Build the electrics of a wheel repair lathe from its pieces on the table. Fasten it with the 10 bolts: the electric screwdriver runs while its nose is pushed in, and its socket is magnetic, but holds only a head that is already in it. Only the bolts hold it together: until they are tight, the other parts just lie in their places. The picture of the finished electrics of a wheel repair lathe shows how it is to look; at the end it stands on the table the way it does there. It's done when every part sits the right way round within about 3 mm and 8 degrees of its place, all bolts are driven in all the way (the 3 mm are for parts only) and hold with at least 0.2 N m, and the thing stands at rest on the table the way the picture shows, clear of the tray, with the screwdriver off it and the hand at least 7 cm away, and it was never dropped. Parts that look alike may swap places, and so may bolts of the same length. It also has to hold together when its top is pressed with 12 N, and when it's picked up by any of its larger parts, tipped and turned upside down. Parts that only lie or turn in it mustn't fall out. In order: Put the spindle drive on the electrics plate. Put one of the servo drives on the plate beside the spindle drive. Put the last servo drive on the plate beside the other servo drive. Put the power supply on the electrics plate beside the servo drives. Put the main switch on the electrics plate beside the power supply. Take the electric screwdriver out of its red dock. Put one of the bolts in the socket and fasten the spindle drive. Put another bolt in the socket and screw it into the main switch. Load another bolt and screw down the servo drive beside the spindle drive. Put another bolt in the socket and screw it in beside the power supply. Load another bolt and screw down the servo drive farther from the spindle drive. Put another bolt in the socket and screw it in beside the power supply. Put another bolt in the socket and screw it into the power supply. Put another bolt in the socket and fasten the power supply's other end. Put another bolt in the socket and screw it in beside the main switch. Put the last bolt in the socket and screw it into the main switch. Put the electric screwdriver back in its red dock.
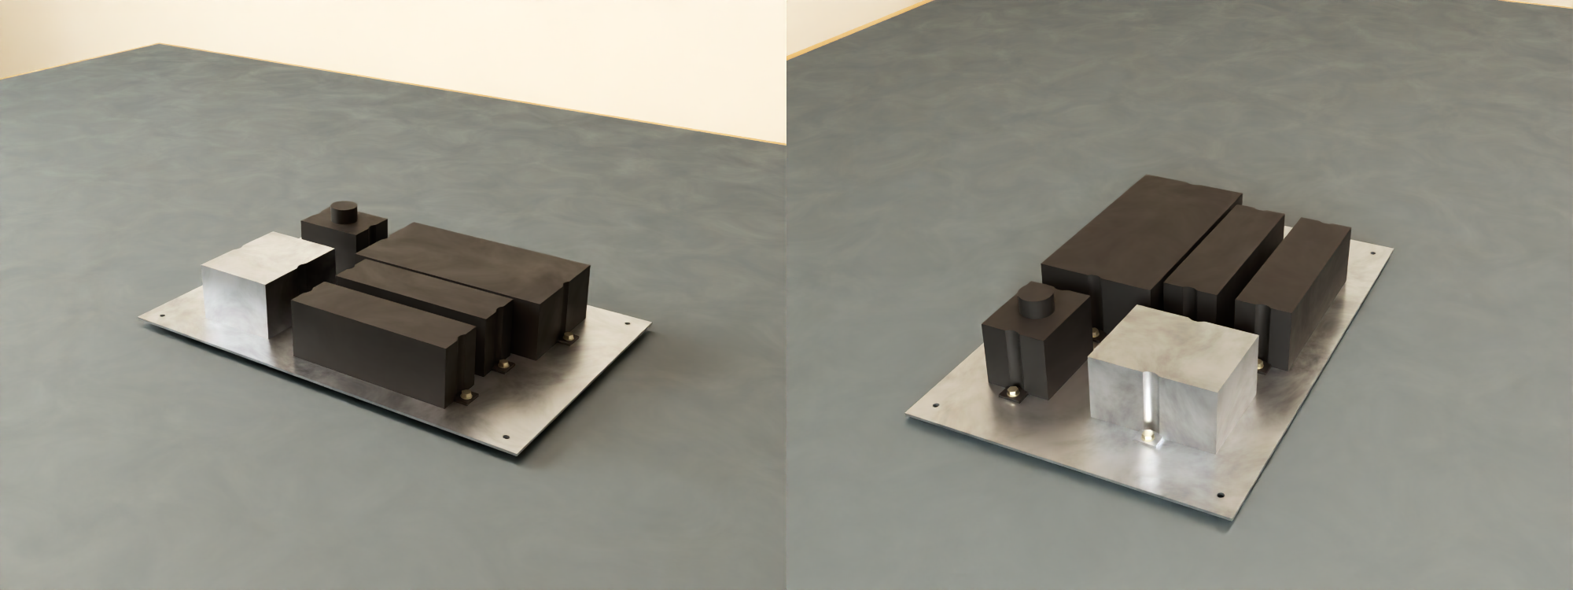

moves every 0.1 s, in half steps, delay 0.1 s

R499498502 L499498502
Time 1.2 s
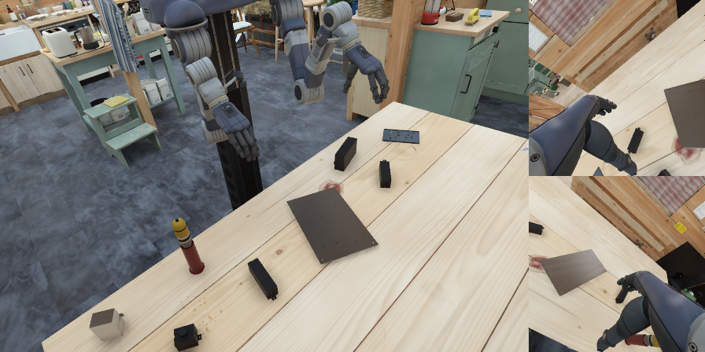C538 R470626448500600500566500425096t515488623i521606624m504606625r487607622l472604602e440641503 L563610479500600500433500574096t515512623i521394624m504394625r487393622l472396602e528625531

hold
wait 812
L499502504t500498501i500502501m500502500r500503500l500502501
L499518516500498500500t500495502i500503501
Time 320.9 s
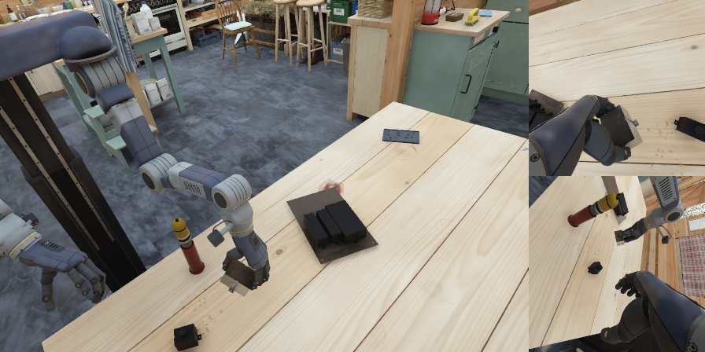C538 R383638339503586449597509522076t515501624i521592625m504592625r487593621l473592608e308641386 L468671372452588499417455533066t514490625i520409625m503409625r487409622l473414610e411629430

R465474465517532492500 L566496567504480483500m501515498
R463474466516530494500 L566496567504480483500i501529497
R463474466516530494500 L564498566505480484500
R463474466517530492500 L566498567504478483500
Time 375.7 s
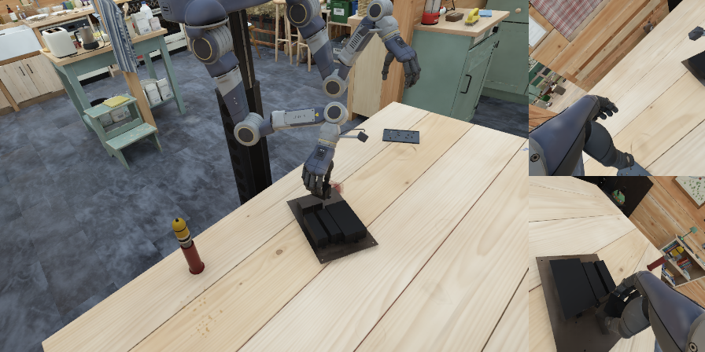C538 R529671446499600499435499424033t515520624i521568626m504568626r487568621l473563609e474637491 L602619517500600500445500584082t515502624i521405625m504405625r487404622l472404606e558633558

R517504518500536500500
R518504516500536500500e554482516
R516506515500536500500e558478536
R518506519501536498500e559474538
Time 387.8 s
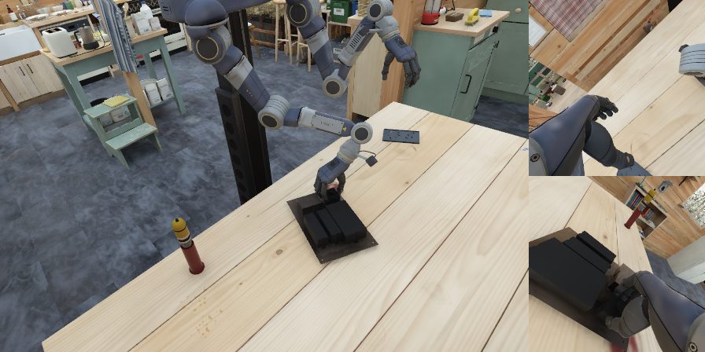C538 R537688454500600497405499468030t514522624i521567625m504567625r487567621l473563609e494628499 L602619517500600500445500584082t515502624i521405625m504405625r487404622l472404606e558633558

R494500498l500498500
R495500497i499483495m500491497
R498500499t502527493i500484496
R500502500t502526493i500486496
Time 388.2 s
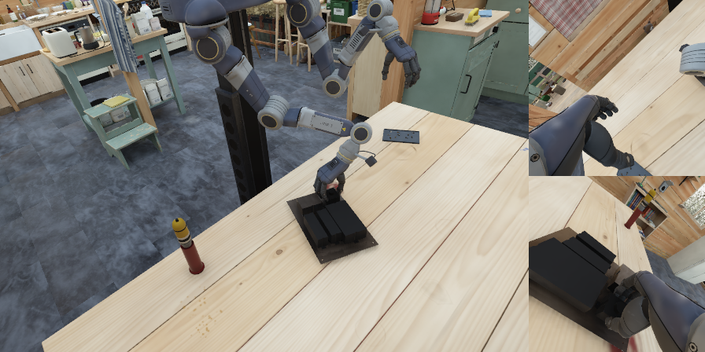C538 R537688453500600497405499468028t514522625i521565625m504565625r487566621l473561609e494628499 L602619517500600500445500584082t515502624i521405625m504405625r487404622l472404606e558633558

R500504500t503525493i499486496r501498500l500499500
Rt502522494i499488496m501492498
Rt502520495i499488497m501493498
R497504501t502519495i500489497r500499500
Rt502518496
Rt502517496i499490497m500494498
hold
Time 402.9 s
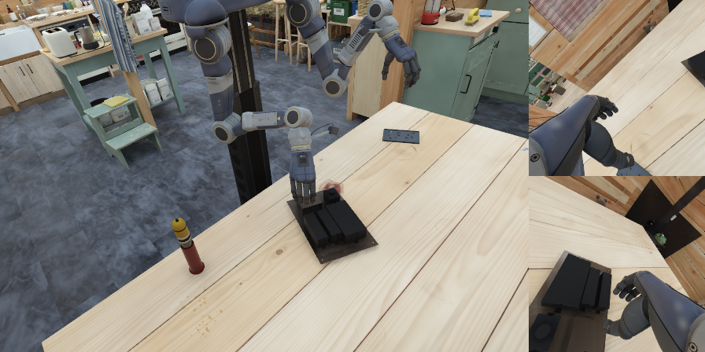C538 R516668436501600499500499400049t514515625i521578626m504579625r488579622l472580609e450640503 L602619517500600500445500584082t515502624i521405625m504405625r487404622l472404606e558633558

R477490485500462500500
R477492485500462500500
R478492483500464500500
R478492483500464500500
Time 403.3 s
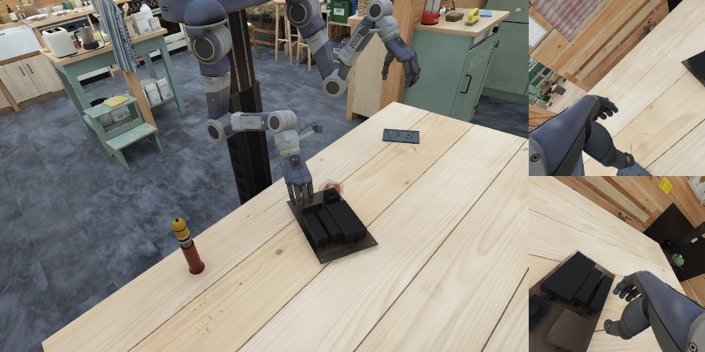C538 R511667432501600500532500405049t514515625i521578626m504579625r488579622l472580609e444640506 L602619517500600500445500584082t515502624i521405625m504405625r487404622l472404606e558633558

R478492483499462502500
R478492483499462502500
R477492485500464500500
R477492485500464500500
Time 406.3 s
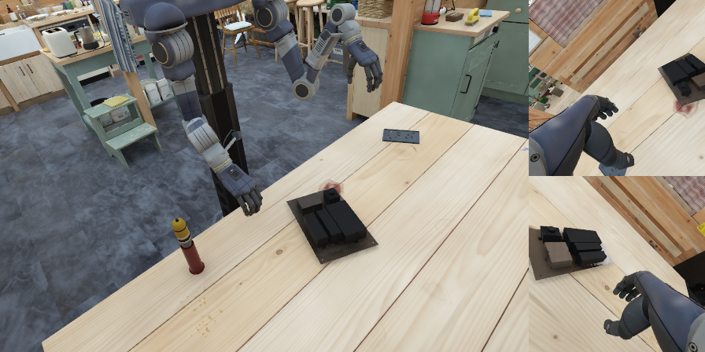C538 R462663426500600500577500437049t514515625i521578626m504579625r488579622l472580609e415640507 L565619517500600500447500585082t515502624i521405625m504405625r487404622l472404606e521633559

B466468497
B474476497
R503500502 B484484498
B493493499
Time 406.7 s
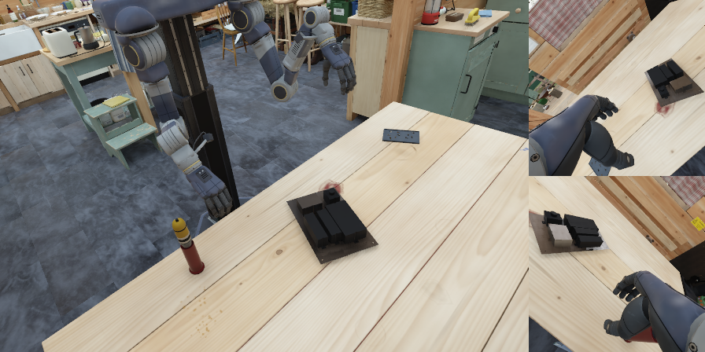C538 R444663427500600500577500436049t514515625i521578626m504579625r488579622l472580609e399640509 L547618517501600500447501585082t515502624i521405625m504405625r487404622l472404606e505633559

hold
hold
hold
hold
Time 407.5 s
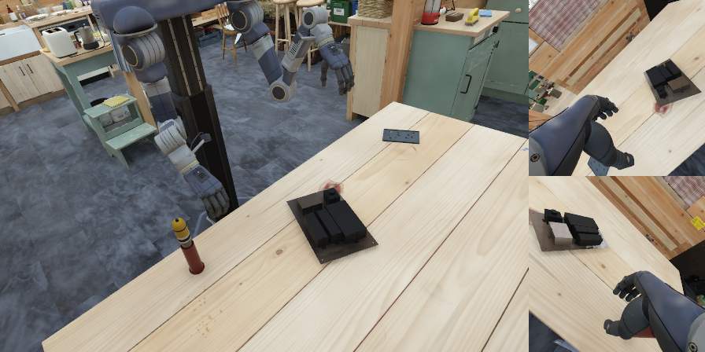C538 R445663427500600500577500436049t514515625i521578626m504579625r488579622l472580609e398640509 L548619517500600500447500585082t515502624i521405625m504405625r487404622l472404606e505633560

hold
hold
hold
hold
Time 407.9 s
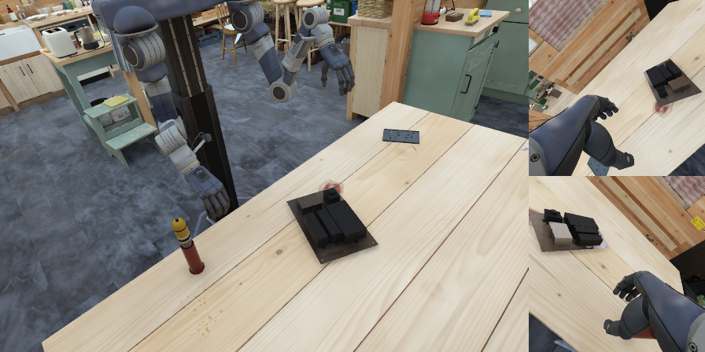C538 R445663427500600500577500436049t514515625i521578626m504579625r488579622l472580609e398640509 L548619517500600500447500585082t515502624i521405625m504405625r487404622l472404606e505633560

Rt501499500i500501500m500501500r500501500l500502500
R498498499495500504500t501497500i500504500m500503500r500503500l500504500
R498498496486498510500t500499500i500501500m500501500r500501500l500501500
R494496494479496517500t500493500i500508500m500507500r500508500l501505500
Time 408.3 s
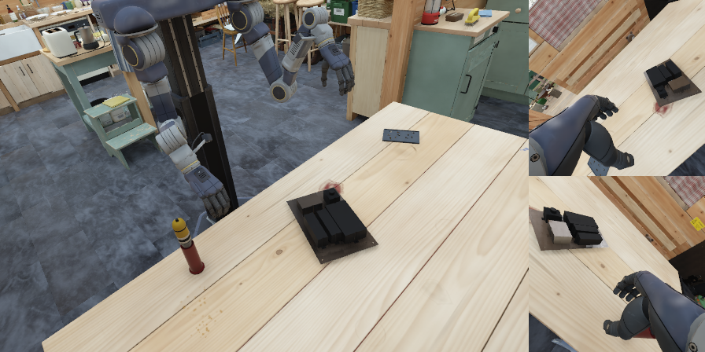C538 R445663427496600496577500436053t515513625i521581626m504581625r487581622l472583609e397640510 L548619517500600500447500585082t515502624i521405625m504405625r487404622l472404606e505633560

R493496493474496521500t500498500i500501500m500502500r500502500l500505500
R494496491471496522500t500492500i500508500m500508500r500508500l500507499
R495496490471496522500t500495500i499503500m500504500r500503500
R494496491471496522500t500491500i499509500m500509500r500509500l500506498
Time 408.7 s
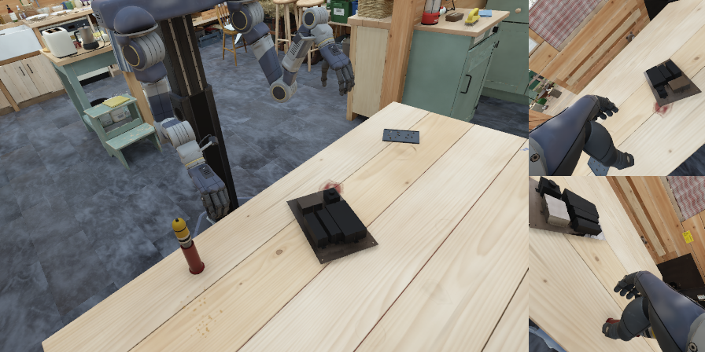C538 R443662424480595475579500439066t515506625i521587626m504588625r487588622l472591609e392640511 L548619517500600500447500585082t515502624i521405625m504405625r487404622l472404606e505633560

R494496491471496522500t500493500i500507500m500505500r500505500
R494498491473494523500t500491499i500509499m500509500r500509500l500507497
R494498491473494523500t500491500i500507500m500504500
R492498490471496522500t500491499i500509499m500509500r500509500l500507497
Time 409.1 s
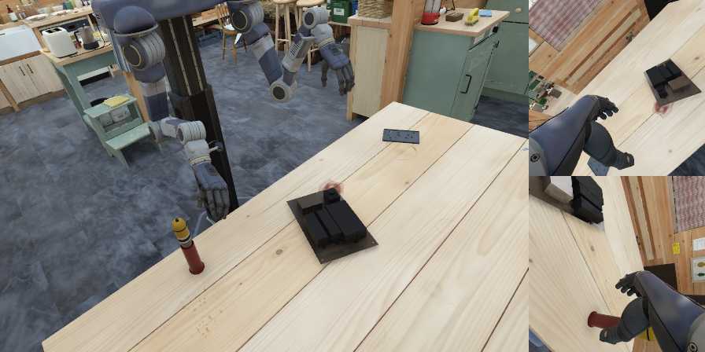C538 R441661421466583455581502442086t515496624i521598625m504596625r487597622l472598606e387639513 L548619517500600500447500585082t515502624i521405625m504405625r487404622l472404606e505633560

R492498490471496522500t500492499m500510500r500508500l500507496
R490498489471496522500i500505499r500507500
R489498488471496522500i500503499r500504500
R488500490470496524500
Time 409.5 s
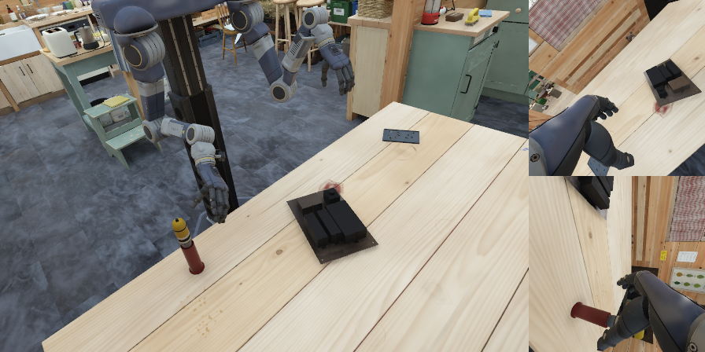C538 R439660417455565438582503443096t515488623i521606624m504606625r487606622l473602603e383638513 L548619517500600500447500585082t515502624i521405625m504405625r487404622l472404606e505633560

R488500490470496524500
R489498488471498522500
R487500487471498522500l499502499
R487500487471496522500
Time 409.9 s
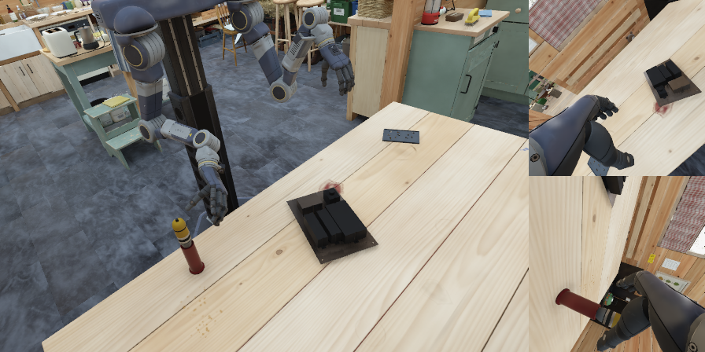C538 R436660414447541425583505444096t515488623i521602625m504606625r487607622l473603603e380638513 L548619517500600500447500585082t515502624i521405625m504405625r487404622l472404606e505633560

R484500487471496522500
R486500488474496521500
R489500491479498517500
R493500493482498512500
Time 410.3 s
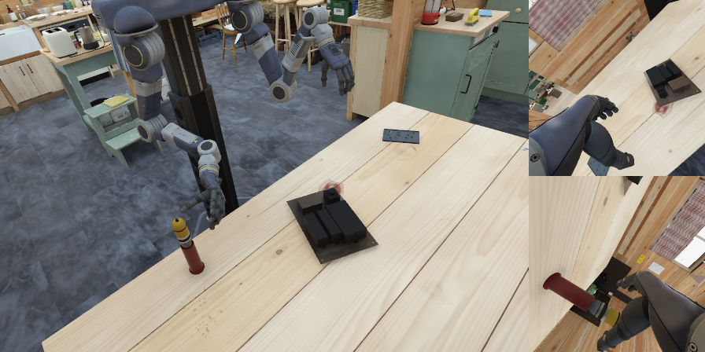C538 R434659411445518419583507445096t515488623i521602625m504606625r487607622l472604602e378637513 L548619517500600500447500585082t515502624i521405625m504405625r487404622l472404606e505633560

R494498494486498510500
R493498496491498506500
R494500498495500504500
R496500499
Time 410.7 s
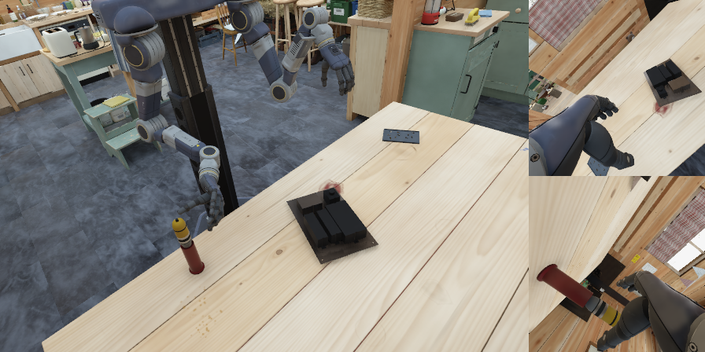C538 R433659410445509417584508446096t515488623i521602625m504606625r487607622l472604602e378637513 L548619517500600500447500585082t515502624i521405625m504405625r487404622l472404606e505633560

R498498499496500502500
hold
R497500501500500500500
hold
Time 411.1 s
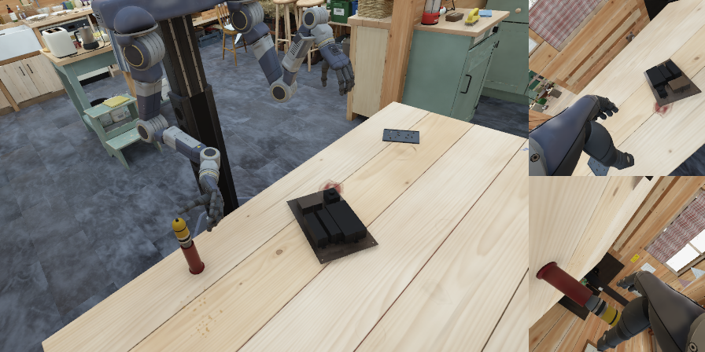C538 R433658409445507417584508446096t515488623i521602625m504606625r487607622l472604602e378637513 L548619517500600500447500585082t515502624i521405625m504405625r487404622l472404606e505633560

hold
hold
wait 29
R489500488
R478502471
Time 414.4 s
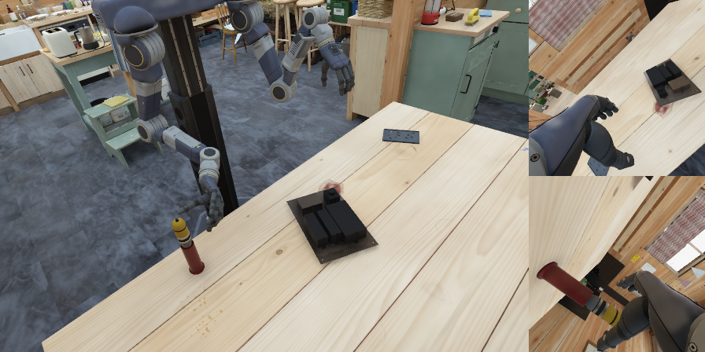C538 R432659408445507417583508445096t515488623i521602625m504606625r487607622l472604602e379637513 L548619517500600500447500585082t515502624i521405625m504405625r487404622l472404606e505633560

R471504457
R468504450
R469504453
R471502457
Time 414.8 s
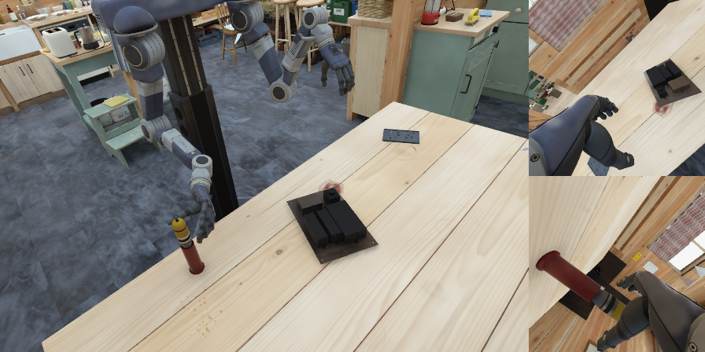C538 R425660398445507417583508445096t515488623i521602625m504606625r487607622l472604602e383638514 L548619517500600500447500585082t515502624i521405625m504405625r487404622l472404606e505633560

R473502461499500502500
R473502465
R476502470
R480500475
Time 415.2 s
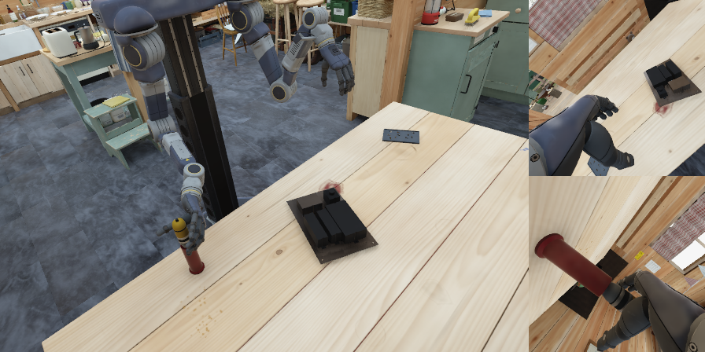C538 R420660390445506417583508445096t515488623i521602625m504606625r487607622l472604602e388639513 L548619517500600500447500585082t515502624i521405625m504405625r487404622l472404606e505633560

R486500481
R490500489
R493500496
hold
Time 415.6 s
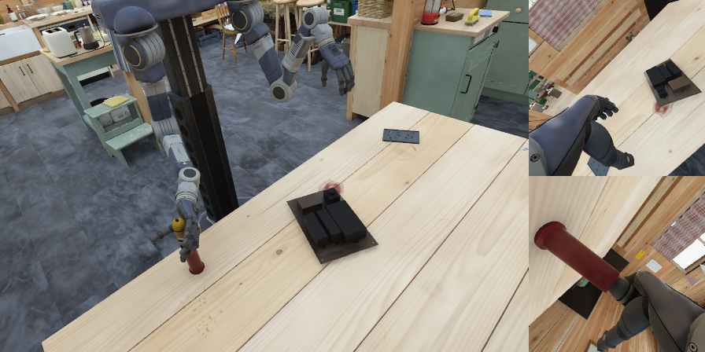C538 R418661387445506417583508445096t515488623i521602625m504606625r487607622l472604602e391640512 L548619517500600500447500585082t515502624i521405625m504405625r487404622l472404606e505633560

hold
Rt500508501i500499500m500497500r500497500l500498501
Rt500509501i500498500m500495500r500495500l500497502
Rt500508501i500499500m500495500
Rt500506500m500495500r500496500
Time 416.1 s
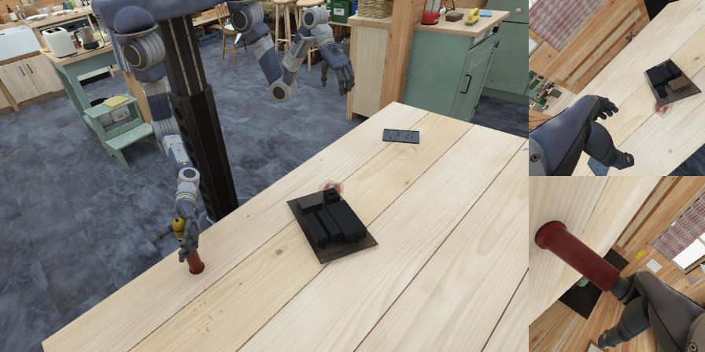C538 R418661387445506417583508445091t515494624i521598627m504604625r487604622l472602603e391640512 L548619517500600500447500585082t515502624i521405625m504405625r487404622l472404606e505633560

Rt500506500m500495500r500496500l500497502
Rt500505500m500495500r500496500l500497502
Rt500506500i500508498m500495500r500496500l500497502
Rt500507500m500495500r500496500l500497502
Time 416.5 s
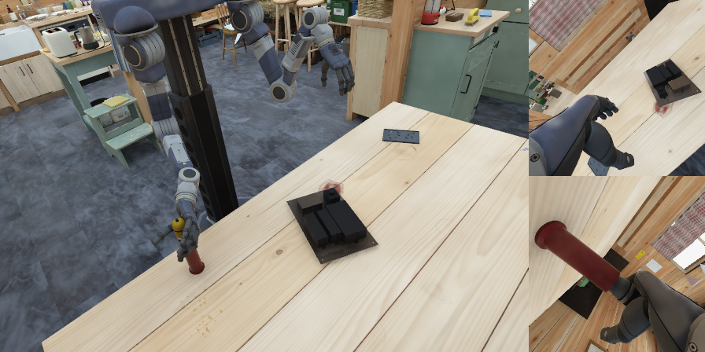C538 R418661387445506417583508445079t515502624i521595627m504597625r487598622l472599605e391640512 L548619517500600500447500585082t515502624i521405625m504405625r487404622l472404606e505633560

Rt500506500m500495500r500496500l500496502
Rt500505500m500495500r500496500
Rt500505500m500495500r500496500l501495502
Rm500495500r500496500l501495502
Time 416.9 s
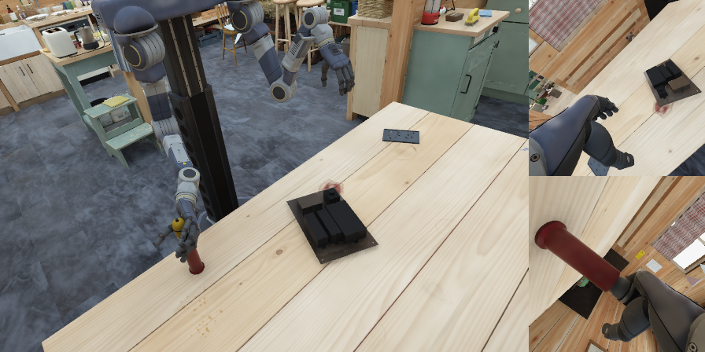C538 R418661387445506417583508445072t515509624i521603625m504590625r487593622l472594607e391640512 L548619517500600500447500585082t515502624i521405625m504405625r487404622l472404606e505633560

Rt500504500m500495500r500496500
Rt500503500m500495500r500496500l500495501
Rt500503500m500495500r500495500
Rt500503500m500495500r500495500l500497500
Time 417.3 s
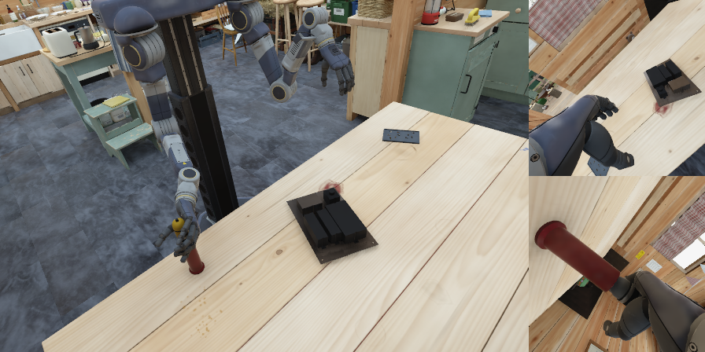C538 R418661387445506417583508445065t515514624i521603625m504584625r488588622l473587610e391640512 L548619517500600500447500585082t515502624i521405625m504405625r487404622l472404606e505633560

Rm500495500r500495500l500497500
Rt500502500m500495500r500495500l500497500
Rt500502500m500495500r500495500l500497500
Rt500502500m500495500r500495500l500497500
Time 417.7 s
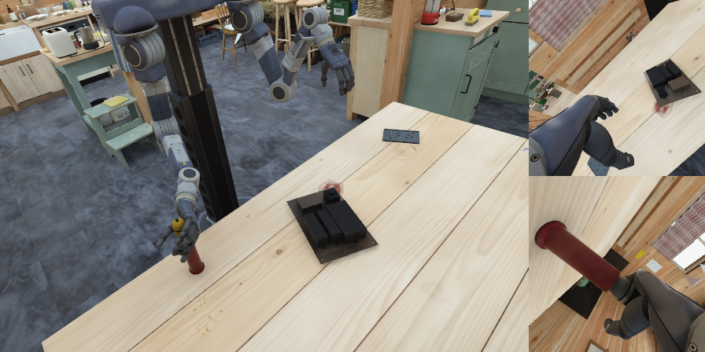C538 R418661387445506417583508445059t515517624i521603625m504578625r488581622l473583610e391640512 L548619517500600500447500585082t515502624i521405625m504405625r487404622l472404606e505633560

Rt500502500m500495500r500495500l500497500
Rt500502500m500495500r500495500l500497500
Rt500502500m500495500r500495500l500497500
Rt500498500m500495500r500495500l500497500
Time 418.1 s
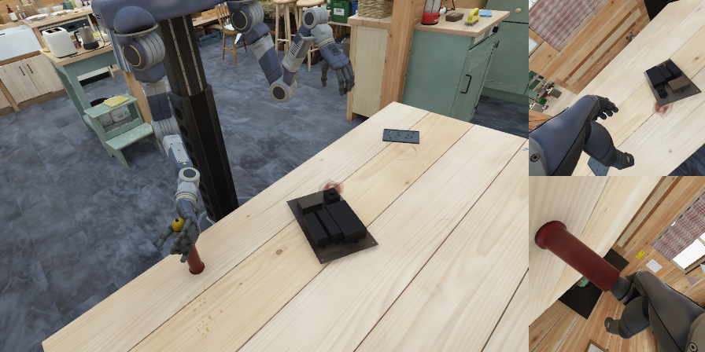C538 R418661387445506417583508445054t515519624i521603625m504571625r488575622l473579610e391640512 L548619517500600500447500585082t515502624i521405625m504405625r487404622l472404606e505633560

Rm500495500r500494500l500497500
Rm500495500r500494500l500497500
Rm500495500r500494500l500497500
Rt500499500m500495500r500494500l500497500
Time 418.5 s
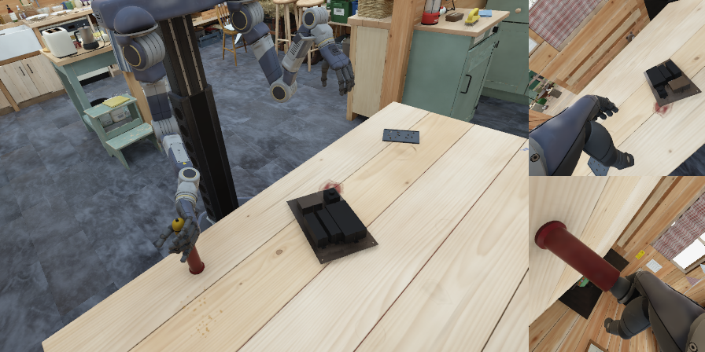C538 R418661387445506417583508445052t515517624i521603625m504565625r488568622l473575610e391640512 L548619517500600500447500585082t515502624i521405625m504405625r487404622l472404606e505633560

Rm500495500r500494500l500497500
Rm500495500r500494500l500497500
Rm500495500r500494500l500496500
Rm500495500r500494500l500496500
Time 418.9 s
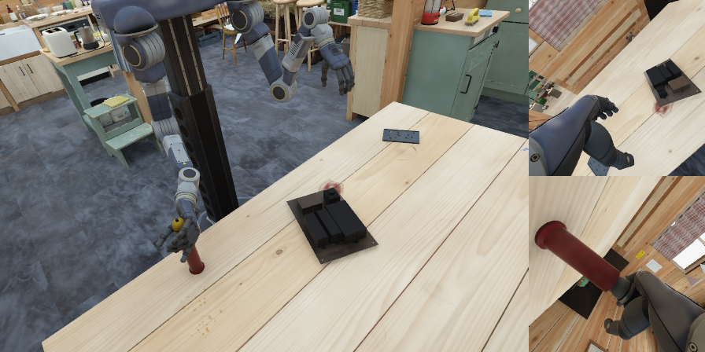C538 R418661387445506417583508445050t515516624i521603625m504559625r488560622l473572610e391640512 L548619517500600500447500585082t515502624i521405625m504405625r487404622l472404606e505633560

Rm500495500r500494500l500495500
Rm500495500r500494500l500495500
Rt500505500i500499501m500499500r499509500l500508500
Rt501518497i500491502m500497498r500520499
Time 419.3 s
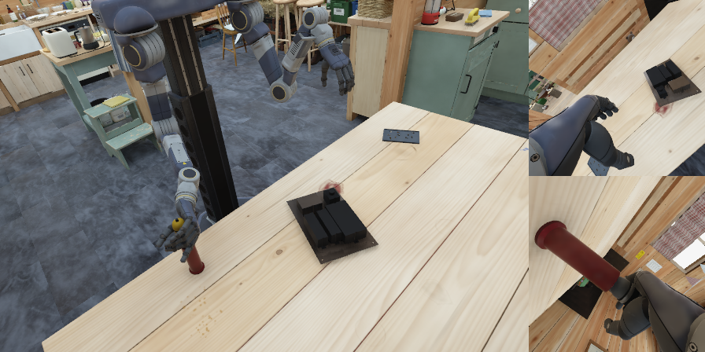C538 R418661387445506417583508445047t515516624i521603625m504553626r488553622l473566610e391640512 L548619517500600500447500585082t515502624i521405625m504405625r487404622l472404606e505633560

Rt503533491i500482504m500493496r500518499l500507499
Rt504541483i500475502m501488494r500508500l500500499
Rt504530486i500479500m501489495r500499500l500497500
Rt502515493i500486497m500493497r500496500l500496500
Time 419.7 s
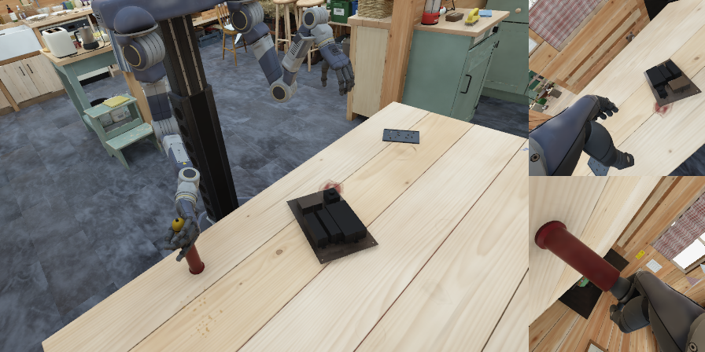C538 R418661387445506417583508445000t518553613i521580629m505544621r487572622l472574609e391640512 L548619517500600500447500585082t515502624i521405625m504405625r487404622l472404606e505633560

Rt500513497i500484494r500493500l500492500
Rt499510498i500488495r500487500l500486500
Rt500508498m500496500r500488500l500488500
Rt501508496r500491500l501498500
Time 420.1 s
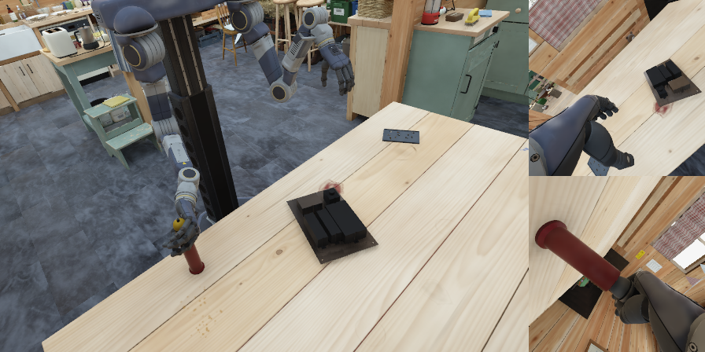C538 R417661387445506417583509445000t519564611i521568624m505540619r487561622l472563609e391640512 L548619517500600500447500585082t515502624i521405625m504405625r487404622l472404606e505633560

Rt501509495m500496499l501499500
Ri499492498m500496498r500497500
R504500501499500497500l500499500
Rl500499500
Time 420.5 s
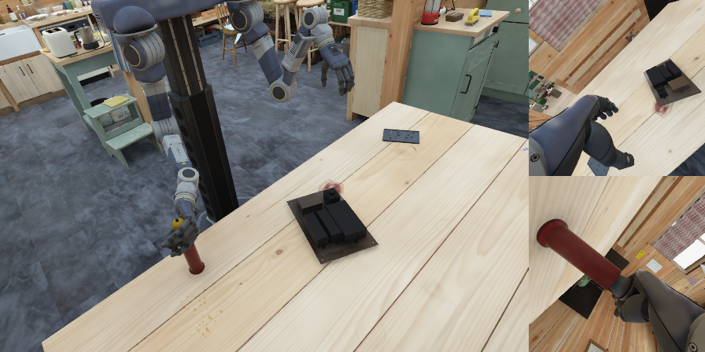C538 R417661387445506417583509445000t519564612i521569624m505538620r487554622l472561610e391640512 L548619517500600500447500585082t515502624i521405625m504405625r487404622l472404606e505633560

Rt501509494i500491497
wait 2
Rl501499500
hold
Rt501509494i500492498m500497497
Rt503505496i500475483m501492489r501495497l501498499
Rt508505493i500467461m501490470r503482480l504489493
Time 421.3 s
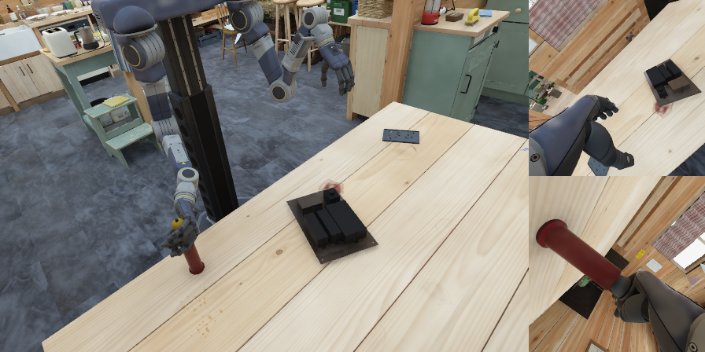C538 R417661387445507417583508445000t520564611i522568623m505535617r487552621l472560609e391640512 L548619517500600500447500585082t515502624i521405625m504405625r487404622l472404606e505633560

Rt512503492i499472446m501499455r504478457l508476475
Rt513505490i497475446m500508460r502490448l506478458
Rt513506491i498478446r500503463l502489457
Rt510504494m499506489r499507483l498503472
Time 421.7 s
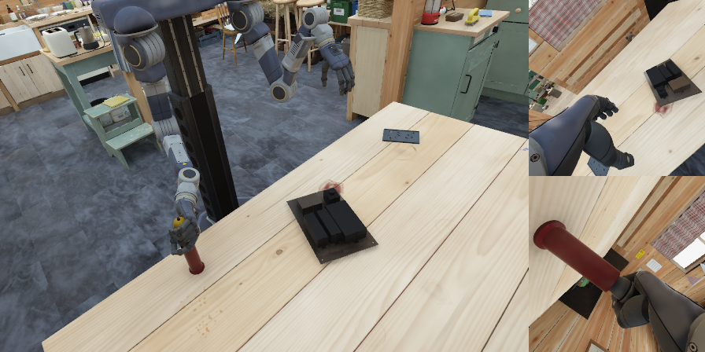C538 R417661386445507417583508445000t524556610i524561617m506532573r491532571l479535573e391640512 L548619517500600500447500585082t515502624i521405625m504405625r487404622l472404606e505633559

Rt507506495i496479450m499507492r499506489l499503481
Rt509510493i497480451m499508492r499506488l499505480
Rt505510495m499509491r499507487l499506479
Rt500507497i500500483m499511491r498509487
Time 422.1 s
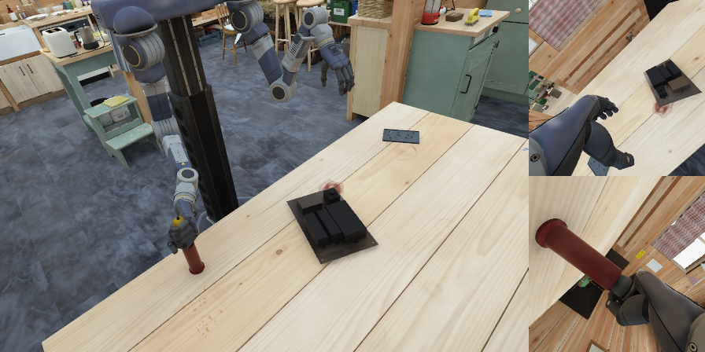C538 R417661386445507417583508445000t534559606i520541579m506532570r491530568l479533570e391640512 L548619517500600500447500585082t515502624i521405625m504405625r487404622l472404606e505633560

Ri500501486m499512492r498510486l498509480
Ri500501485m499513492r498511486l499509480
R507494507t500504497i500502484l499509479
R509488508t499504497i500503483r498511486
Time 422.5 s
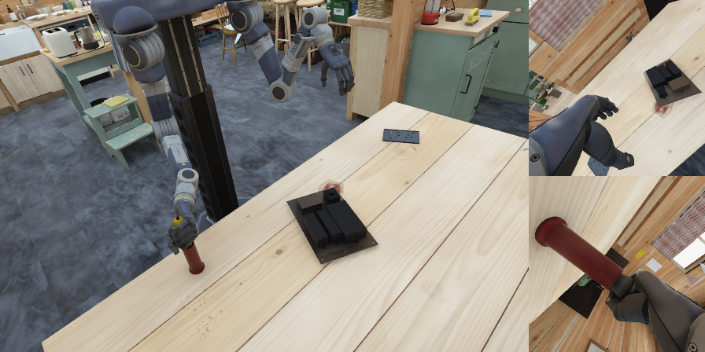C538 R417660386444506417583508445000t535562605i520540577m506532569r491530567l479533569e391640512 L548619516500600500447500585082t515502624i521405625m504405625r487404622l472404606e505633560

R507472507t499504497i500504482l499509479
R506456506i500504481l499508479
R507448504t500503498m499514494l499507478
R501450503t500503497i500504481
